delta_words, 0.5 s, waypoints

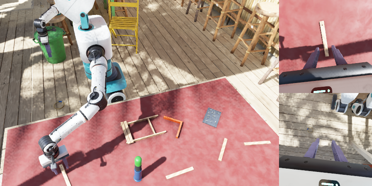R -705 1018 1414, 0 100 0, 31 0 -95, 49. L -408 1121 505, 0 100 0, -84 0 -54, 50. Base. Camera 1186, 1 72 69, 100 -1 0

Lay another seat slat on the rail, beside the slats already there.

R right 0 L right 15 down 52 near 24 tipaway 0 close 16
